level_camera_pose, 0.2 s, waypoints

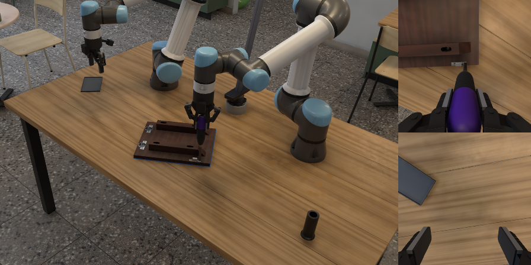R -436 915 1755, 0 100 1, 64 0 -77, 85. L 44 905 1309, -1 100 0, 98 1 -17, 31. Camera 1866, 2 59 81, 100 -4 0
R391729689500600501564500423085 L511726577499600500598501483031

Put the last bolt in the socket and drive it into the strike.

L511728577499600500598501483021
